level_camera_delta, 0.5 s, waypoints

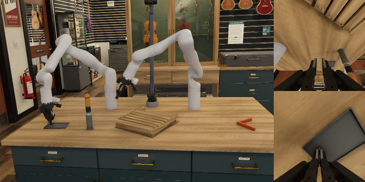R -617 605 1636, 0 100 0, 74 0 -67, 2. L -147 451 1698, -49 87 7, -13 0 -99, 14. Camera 633, -1 24 97, 100 4 0

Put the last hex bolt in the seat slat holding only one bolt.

R521460503500506494498 L484528502
